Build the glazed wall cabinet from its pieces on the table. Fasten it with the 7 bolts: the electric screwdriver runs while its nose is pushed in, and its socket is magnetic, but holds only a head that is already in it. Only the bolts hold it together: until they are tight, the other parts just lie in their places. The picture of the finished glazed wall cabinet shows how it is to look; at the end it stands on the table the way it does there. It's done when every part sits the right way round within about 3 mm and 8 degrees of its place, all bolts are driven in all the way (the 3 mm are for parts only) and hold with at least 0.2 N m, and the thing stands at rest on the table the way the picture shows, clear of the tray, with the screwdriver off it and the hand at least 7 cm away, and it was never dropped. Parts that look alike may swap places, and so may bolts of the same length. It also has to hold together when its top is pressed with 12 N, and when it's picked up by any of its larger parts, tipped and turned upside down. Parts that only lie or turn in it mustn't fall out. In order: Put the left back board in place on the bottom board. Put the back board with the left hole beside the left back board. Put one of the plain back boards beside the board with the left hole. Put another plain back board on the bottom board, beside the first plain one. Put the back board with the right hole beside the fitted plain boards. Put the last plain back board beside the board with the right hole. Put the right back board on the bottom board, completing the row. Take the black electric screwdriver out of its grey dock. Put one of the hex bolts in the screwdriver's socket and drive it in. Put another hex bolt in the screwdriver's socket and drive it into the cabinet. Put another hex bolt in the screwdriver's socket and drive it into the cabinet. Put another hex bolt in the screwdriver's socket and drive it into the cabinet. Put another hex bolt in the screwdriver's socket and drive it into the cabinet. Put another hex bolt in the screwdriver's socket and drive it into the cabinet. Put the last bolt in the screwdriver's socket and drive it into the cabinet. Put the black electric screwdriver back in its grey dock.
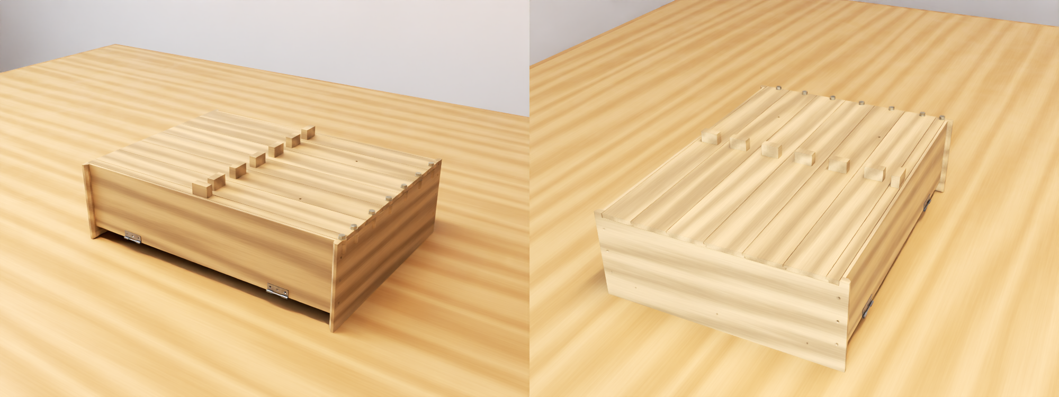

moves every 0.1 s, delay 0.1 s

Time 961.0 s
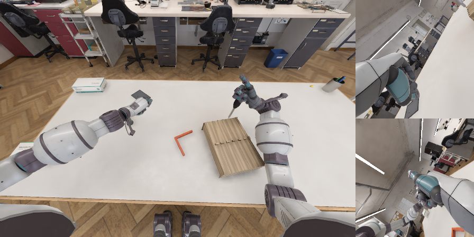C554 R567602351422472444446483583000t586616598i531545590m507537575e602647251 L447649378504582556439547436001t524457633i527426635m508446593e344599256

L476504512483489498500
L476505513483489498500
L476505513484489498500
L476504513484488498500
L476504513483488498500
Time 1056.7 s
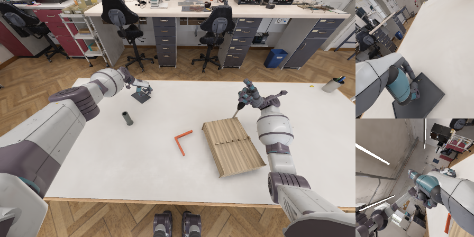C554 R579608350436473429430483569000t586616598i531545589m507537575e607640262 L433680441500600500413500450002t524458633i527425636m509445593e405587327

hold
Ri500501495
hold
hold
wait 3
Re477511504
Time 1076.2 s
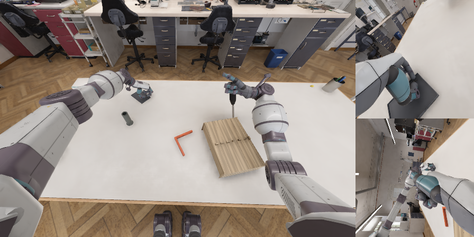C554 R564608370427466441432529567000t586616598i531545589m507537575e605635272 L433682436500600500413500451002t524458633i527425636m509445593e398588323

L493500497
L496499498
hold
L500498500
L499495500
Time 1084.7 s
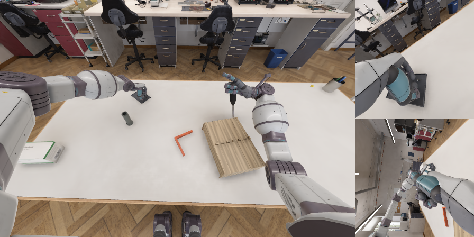C554 R564607370427466441432529567000t586616598i531545589m507537575e605635272 L430680434507600498484500401002t524458633i527425636m509445593e380566320

L500500500499488499500
L501500500500493500500
hold
hold
L499500500500500500500
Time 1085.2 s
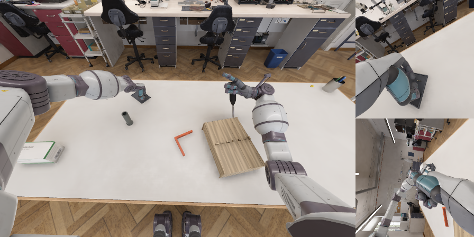C554 R564607370427466441432529567000t586616598i531545589m507537575e605635272 L430680434508600499498499400002t524458633i527425636m509445593e380567320

hold
hold
hold
L504500500
L509501500
L512503500e507500504
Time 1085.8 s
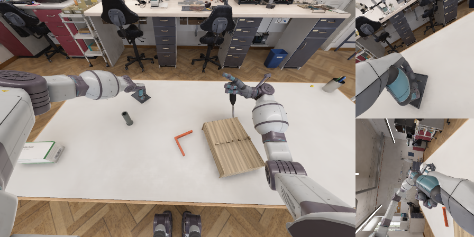C554 R564607370427466441432529567000t586616598i531545589m507537575e606635272 L431680434509600499499499400002t524458633i527425636m509445593e380567320

L509505500
L506505500
L502505500
L500505500
L499504500
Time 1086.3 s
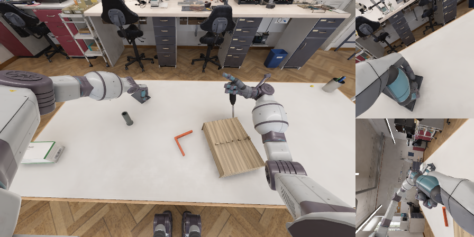C554 R564608370427466441432529567000t586616598i531545589m507537575e605635272 L434682435508600499498499400002t524458633i527425636m509445593e383568322

L500504499
hold
L500503499
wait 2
Li499500501
hold
L500503499
L500504499499500500500
L500505499i499499501
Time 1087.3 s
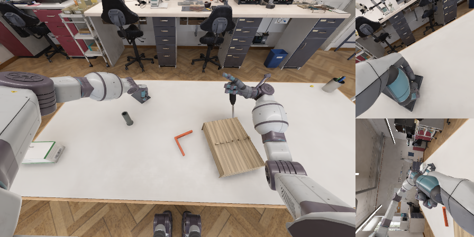C554 R564608370427466441432529567000t586616598i531545589m507537575e605635273 L434683435509600500499500400002t524458633i527426635m509445593e383569322

hold
Lt500499500i500500501
Lt500496500i500504500
Lt500495500
Lt500495500i501504500
Lt500496500i501504500
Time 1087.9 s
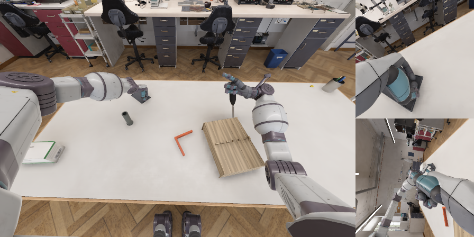C554 R564608370427466441432529567000t586616598i531545589m507537575e605635273 L434683435509600500499500400000t524454633i527429635m509445593e383569322

Lt500497500i501505500
Lt500496500
Lt500500499i500501499
Lt500497498i500503498m500500497
Lt500496498i500504498m500501496
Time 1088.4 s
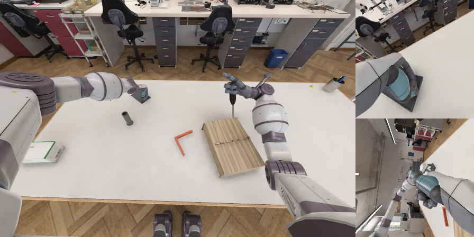C554 R564608370427466441432529567000t586616598i531545589m507537575e605635273 L434683435509600500499500400000t524450633i528432635m509445593e383569322

hold
Lm500500496
Lt501498499m500500496
Lm500500496
Lm500500496
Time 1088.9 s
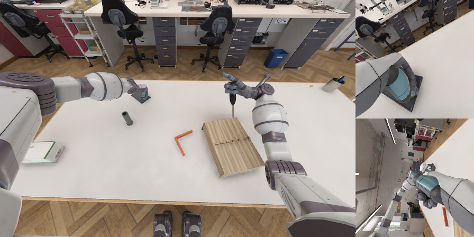C554 R564608370427466441432529567000t586616598i531545589m507537575e605635273 L434683435509600500499500400000t524449633i528433635m509446586e383569322

Lm500500496
Lm500500496
Lm500500496
Lm500499497
hold
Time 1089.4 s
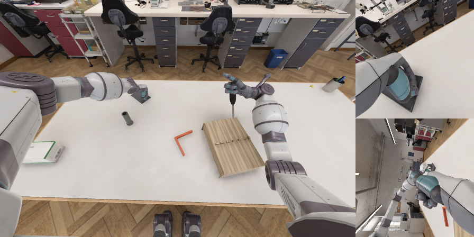C554 R564608370427466441432529567000t586616598i531545589m507537575e605635273 L434683435509600500499500400000t524449633i528433635m509446580e383569322

Lm500499499
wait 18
L499502498
L499500498
L499495498
L501490498500500500500
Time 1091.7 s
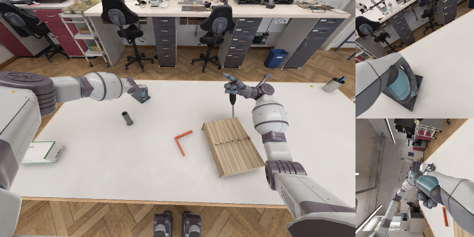C554 R564608370427466441432529567000t586616598i531545589m507537575e605635272 L434682434509600499499499400000t524449633i528433635m509444579e382568321

L504485496501501500500
L509485492503503502500t500497498
L516485486506505503500
L523485480509507505500e483497489
L529486473511509506500
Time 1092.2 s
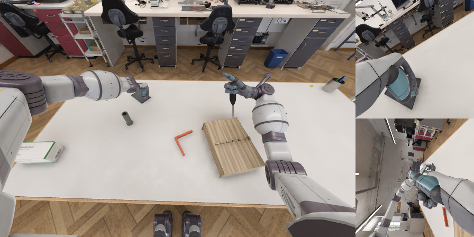C554 R564607370427466441432529567000t586616598i531545589m507537575e605635272 L439675429505600507493507401000t524449633i528433635m509444579e376566318

L534486469513511507500
L537486468514512507500
L537487468515513507500
L538488467515513507500e490516486
L536489466515512507500
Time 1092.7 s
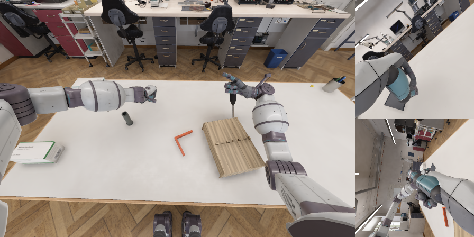C554 R564607370427466441432529567000t586616598i531545589m507537575e606635272 L456667415497595530471528409000t524449633i528433635m509444579e368572310

L537488467515512507500e496514491
L536490466515512507500
L537489467515513507500e500514495
L537490467515513507500
L537489469515512507500e505512499
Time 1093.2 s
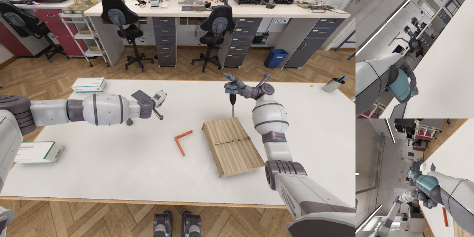C554 R564607370427466441432529567000t586616598i531545589m507537575e606635272 L475660399495583555449545427000t524449633i528433635m509444579e367578306

L537489469515512507500
L536487470515512508500
L535490468515512508500e508511502
L535489468515512507500
R500498500 L535490469515512507500e510509505
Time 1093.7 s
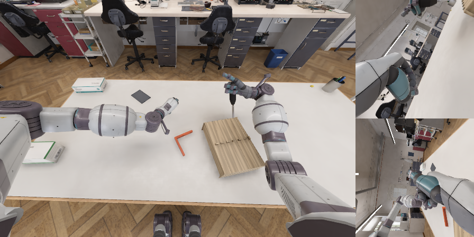C554 R564608370427466441432529567000t586616598i531545589m507537575e605635272 L492653385499566575430554452000t524449633i528433635m509444579e371584307

R500496500 L535492468515512508500
R500492499 L536491468515513508500
R500485495 L535490468515512507500e513508506
R498480489502501500500 L534489468515512507500
R497474479504502502500 L535489468515512507500e516504510
